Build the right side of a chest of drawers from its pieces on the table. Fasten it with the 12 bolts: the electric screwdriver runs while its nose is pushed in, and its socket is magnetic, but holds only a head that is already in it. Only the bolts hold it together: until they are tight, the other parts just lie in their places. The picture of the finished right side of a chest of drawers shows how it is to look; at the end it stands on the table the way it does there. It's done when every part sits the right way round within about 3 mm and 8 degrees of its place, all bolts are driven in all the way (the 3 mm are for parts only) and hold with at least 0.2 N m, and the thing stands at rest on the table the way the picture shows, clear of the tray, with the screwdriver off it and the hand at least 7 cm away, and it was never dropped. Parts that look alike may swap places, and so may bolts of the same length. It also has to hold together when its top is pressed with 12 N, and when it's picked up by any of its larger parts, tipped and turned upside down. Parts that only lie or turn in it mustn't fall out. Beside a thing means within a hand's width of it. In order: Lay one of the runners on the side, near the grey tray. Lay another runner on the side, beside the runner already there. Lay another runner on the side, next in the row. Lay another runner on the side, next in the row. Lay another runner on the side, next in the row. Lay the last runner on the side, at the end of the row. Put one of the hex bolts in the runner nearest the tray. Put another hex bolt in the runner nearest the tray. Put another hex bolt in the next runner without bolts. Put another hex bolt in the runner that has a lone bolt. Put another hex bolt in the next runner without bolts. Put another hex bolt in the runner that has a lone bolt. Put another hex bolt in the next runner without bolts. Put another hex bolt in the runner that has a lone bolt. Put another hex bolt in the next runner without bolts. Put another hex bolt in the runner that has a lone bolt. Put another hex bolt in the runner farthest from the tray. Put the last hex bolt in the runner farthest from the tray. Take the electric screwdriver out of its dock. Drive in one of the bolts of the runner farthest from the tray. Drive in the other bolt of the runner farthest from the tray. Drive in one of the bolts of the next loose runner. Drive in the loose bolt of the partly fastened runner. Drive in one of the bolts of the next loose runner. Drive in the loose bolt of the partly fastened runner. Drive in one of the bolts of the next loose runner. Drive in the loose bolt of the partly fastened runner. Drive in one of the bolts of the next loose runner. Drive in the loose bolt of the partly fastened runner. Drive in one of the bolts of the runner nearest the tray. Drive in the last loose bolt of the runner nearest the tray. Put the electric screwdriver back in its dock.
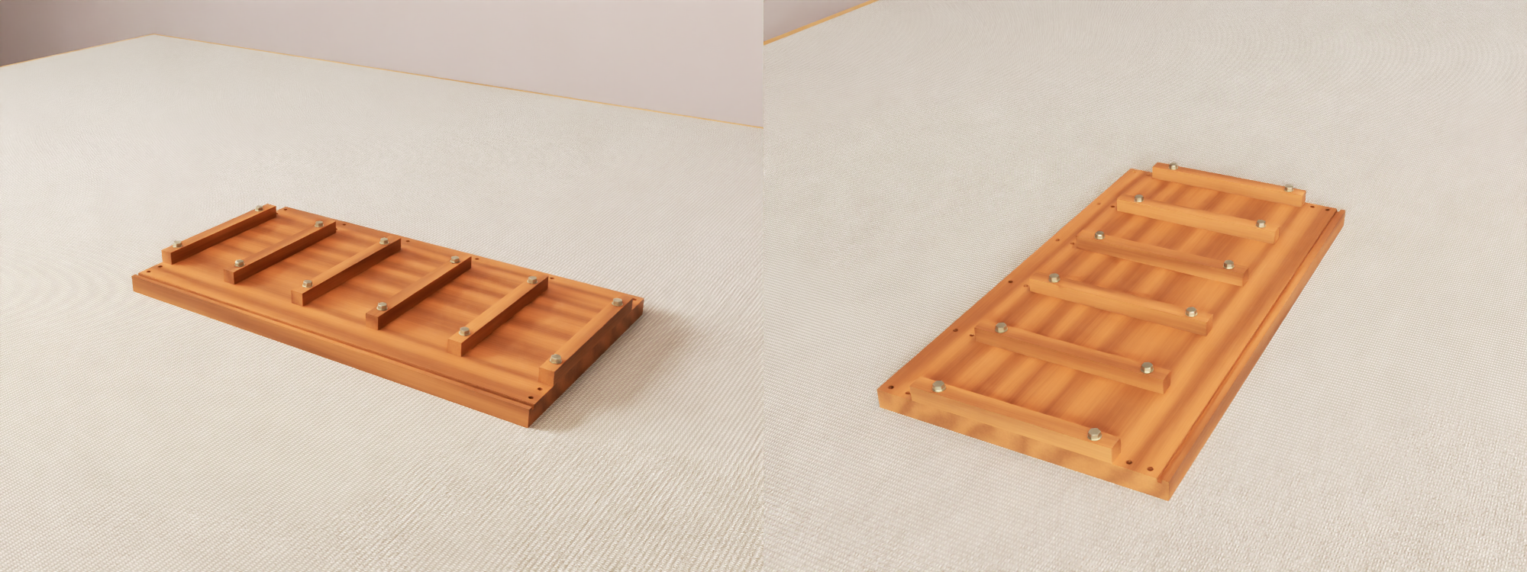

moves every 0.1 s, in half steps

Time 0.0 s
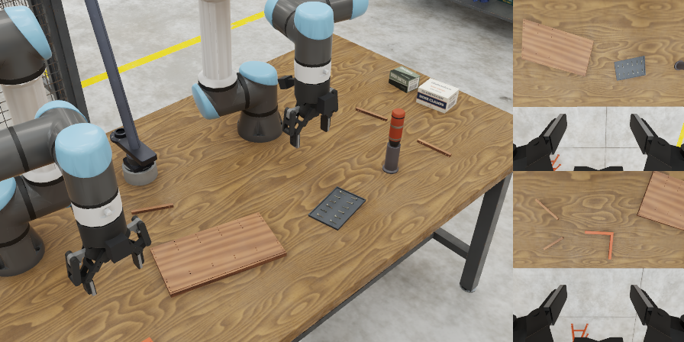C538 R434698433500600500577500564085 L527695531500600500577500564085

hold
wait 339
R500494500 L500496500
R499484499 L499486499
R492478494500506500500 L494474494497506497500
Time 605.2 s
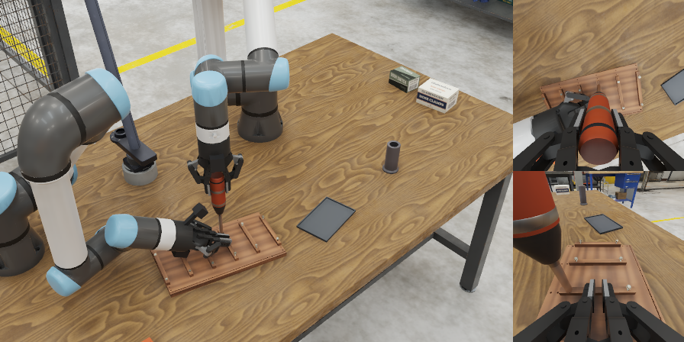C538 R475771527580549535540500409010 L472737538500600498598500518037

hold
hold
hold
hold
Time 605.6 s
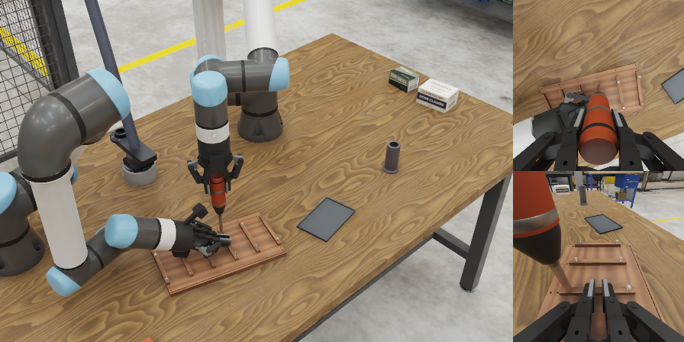C538 R475771527580549535540500409010 L472737538500600499599500517037

hold
hold
hold
hold
hold
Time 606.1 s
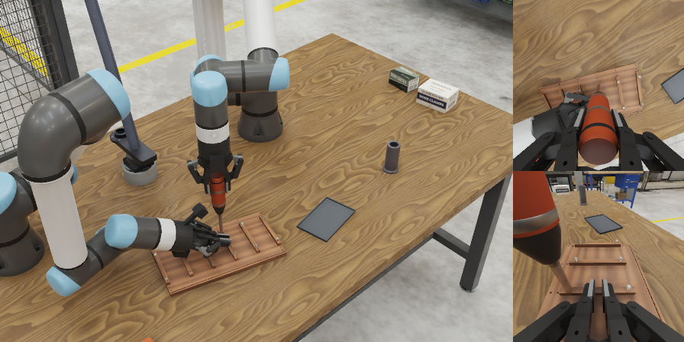C538 R475771527580549535540500409010 L472737538500600499599500517037

hold
L501510501
L500500500
L501486499
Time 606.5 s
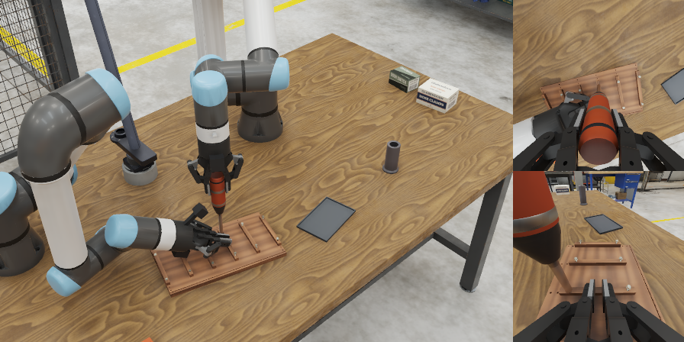C538 R475771527580549535540500409010 L472737538500600498599500517037

L506470497499500501500
L516462496499500504500
L540470486499500507500
L562486472500500511500
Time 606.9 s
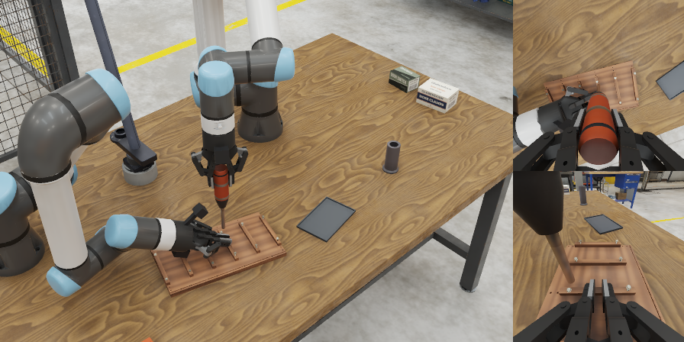C538 R475771527580549535540500409010 L476731536497600497599503517037

L571492458499500516500
L565490447497500517500
L544490439496500516500
L520492441497500514500
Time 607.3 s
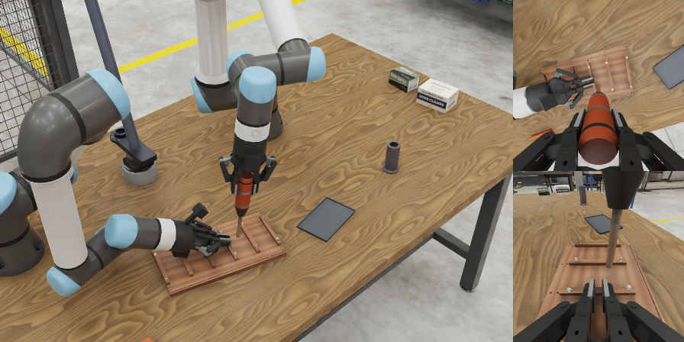C538 R475771527580549535540500409010 L489729525485599496597516517037

L507494453499500510500
L504494470497500506500
L503496486497500503500
hold
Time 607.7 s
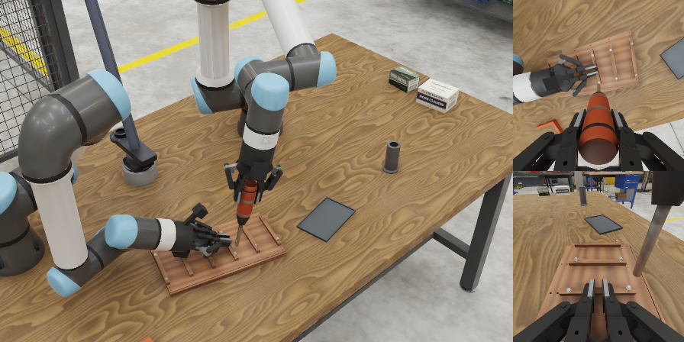C538 R475771527580549535540500409010 L491728518479598495596521516037

hold
hold
R500508500
hold
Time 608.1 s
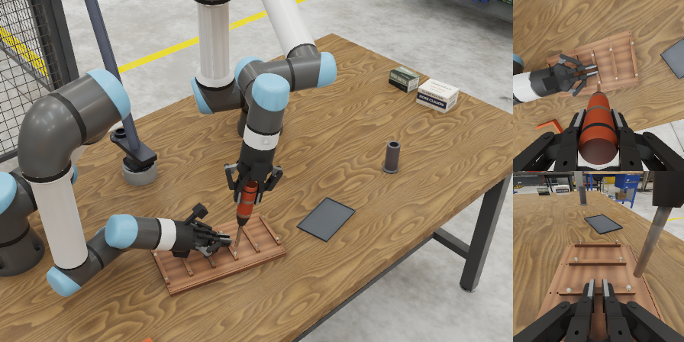C538 R475771527580549535540500409010 L491728518479598495596521516037

hold
hold
hold
hold
hold
